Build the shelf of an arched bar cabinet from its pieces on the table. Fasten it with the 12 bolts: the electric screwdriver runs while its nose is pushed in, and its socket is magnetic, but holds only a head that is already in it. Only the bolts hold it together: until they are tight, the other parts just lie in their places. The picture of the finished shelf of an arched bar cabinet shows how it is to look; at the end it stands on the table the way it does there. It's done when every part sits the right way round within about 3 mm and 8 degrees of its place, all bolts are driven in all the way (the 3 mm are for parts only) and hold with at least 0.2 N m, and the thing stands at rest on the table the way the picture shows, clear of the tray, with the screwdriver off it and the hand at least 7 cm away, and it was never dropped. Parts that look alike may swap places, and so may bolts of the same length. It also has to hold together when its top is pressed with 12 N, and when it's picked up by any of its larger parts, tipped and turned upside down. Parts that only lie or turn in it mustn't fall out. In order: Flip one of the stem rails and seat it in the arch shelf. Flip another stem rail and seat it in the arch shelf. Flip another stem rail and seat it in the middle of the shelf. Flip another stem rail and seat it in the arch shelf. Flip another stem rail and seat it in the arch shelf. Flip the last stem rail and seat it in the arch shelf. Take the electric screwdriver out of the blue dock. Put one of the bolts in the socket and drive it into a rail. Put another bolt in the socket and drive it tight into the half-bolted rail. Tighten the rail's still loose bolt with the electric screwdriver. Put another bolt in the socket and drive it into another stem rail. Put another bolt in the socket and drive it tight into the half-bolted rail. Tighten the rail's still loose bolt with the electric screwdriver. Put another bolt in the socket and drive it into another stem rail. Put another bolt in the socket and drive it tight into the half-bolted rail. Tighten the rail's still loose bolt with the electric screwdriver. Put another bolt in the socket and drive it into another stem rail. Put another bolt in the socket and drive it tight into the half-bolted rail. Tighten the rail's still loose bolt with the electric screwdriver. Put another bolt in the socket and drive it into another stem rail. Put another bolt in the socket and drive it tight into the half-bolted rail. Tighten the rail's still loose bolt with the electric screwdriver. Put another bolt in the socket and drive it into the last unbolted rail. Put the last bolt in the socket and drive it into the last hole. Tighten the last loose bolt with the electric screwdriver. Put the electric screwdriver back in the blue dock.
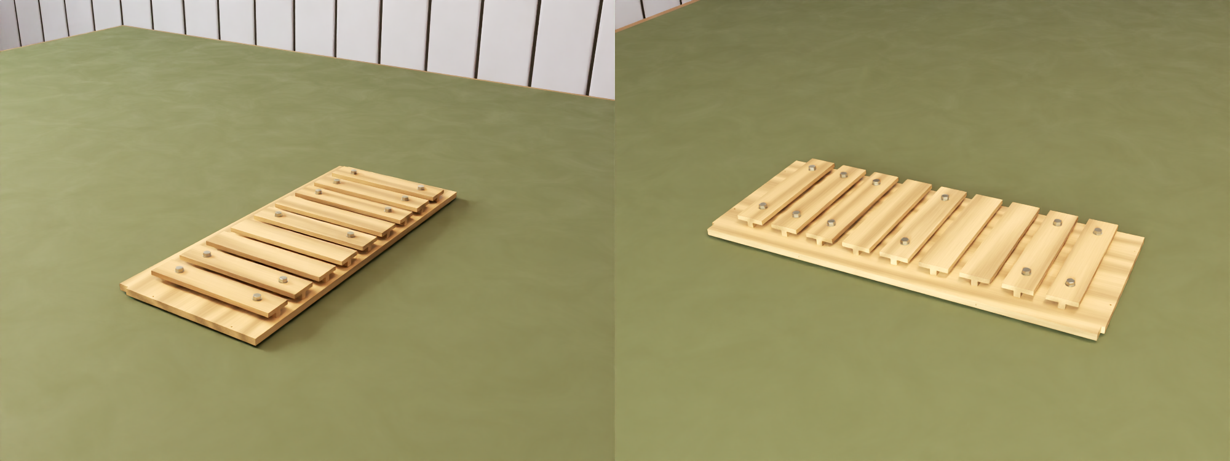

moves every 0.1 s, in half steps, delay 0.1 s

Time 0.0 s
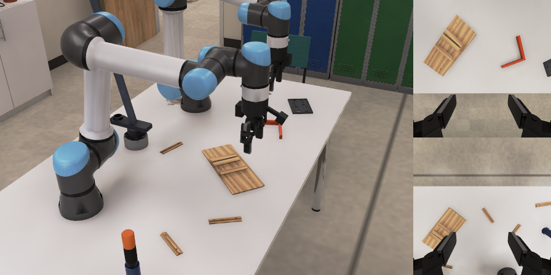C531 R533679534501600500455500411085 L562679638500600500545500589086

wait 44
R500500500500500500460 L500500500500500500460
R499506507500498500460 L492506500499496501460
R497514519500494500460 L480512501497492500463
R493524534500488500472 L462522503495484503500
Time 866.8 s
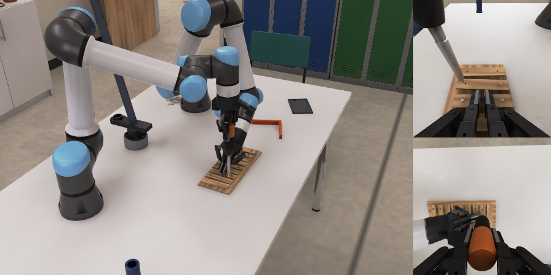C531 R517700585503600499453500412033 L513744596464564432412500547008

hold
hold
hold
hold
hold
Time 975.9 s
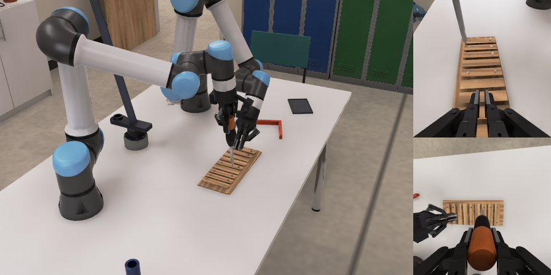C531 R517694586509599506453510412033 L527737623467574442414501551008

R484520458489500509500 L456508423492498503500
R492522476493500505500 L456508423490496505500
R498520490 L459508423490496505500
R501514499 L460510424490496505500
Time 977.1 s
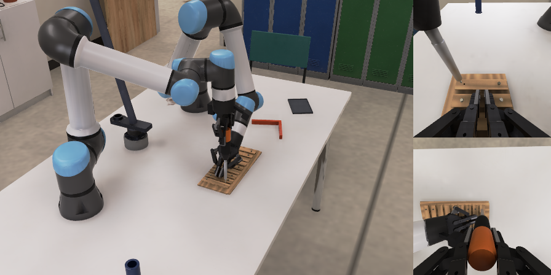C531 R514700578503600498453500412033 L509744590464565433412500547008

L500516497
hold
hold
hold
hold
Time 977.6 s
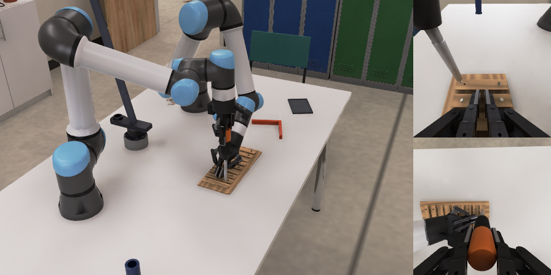C531 R514700578503600498453500412033 L509744590464564433412500547008

hold
hold
hold
hold
hold
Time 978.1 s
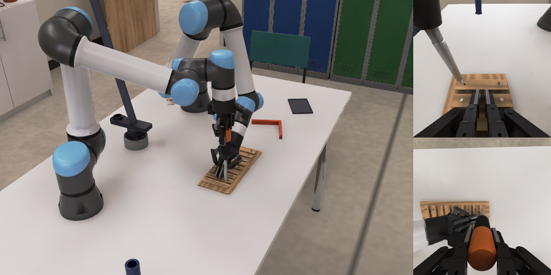C531 R514700578503600498453500412033 L509744590464564433412500547008

hold
hold
hold
hold
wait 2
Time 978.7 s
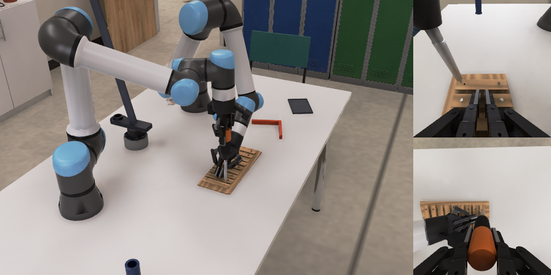C531 R514700578503600498453500412033 L509744590464564433412500547009

hold
hold
hold
hold
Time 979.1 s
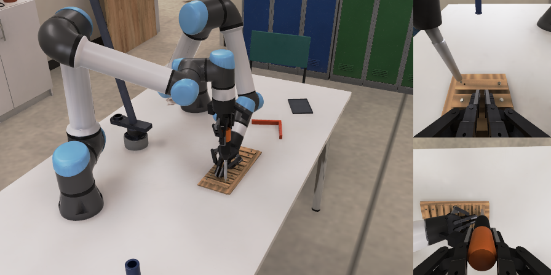C531 R514700578503600498453500412033 L509744590464564433412500547009

hold
hold
hold
hold
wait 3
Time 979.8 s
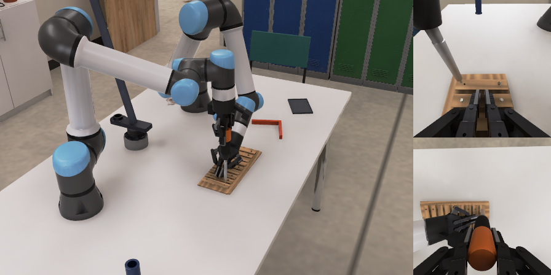C531 R514700578503600498453500412033 L509744590464564433412500547009

hold
hold
hold
R497500500
R497502500
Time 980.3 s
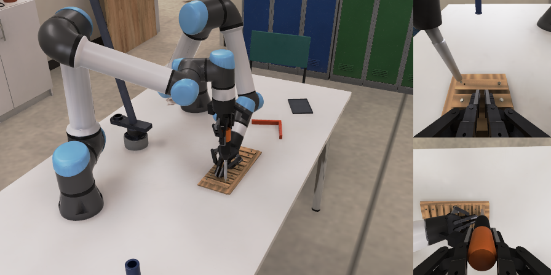C531 R514700578503600498453500412033 L509744590464564433412500547009

R497506500
R499508499
R499508499
R497508500
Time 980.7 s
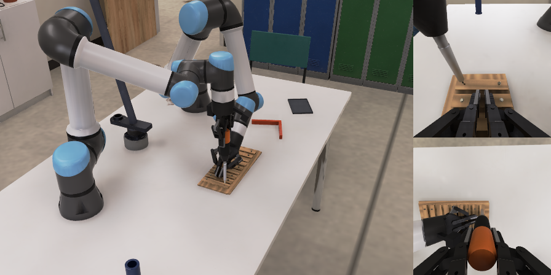C531 R513702578503600498453500412033 L509744590464564433412500547009

R497506500
R500504500
R500504500
R500504500
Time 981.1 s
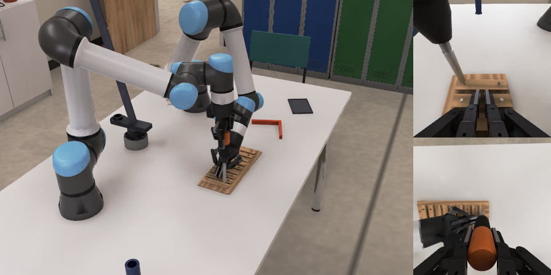C531 R513703578503600498453500412033 L509744590464564433412500547009

R500502500
hold
hold
hold
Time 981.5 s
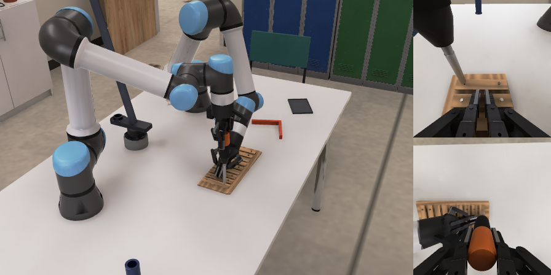C531 R513704578503600498453500412033 L509744590464564433412500547009

hold
hold
hold
hold
hold
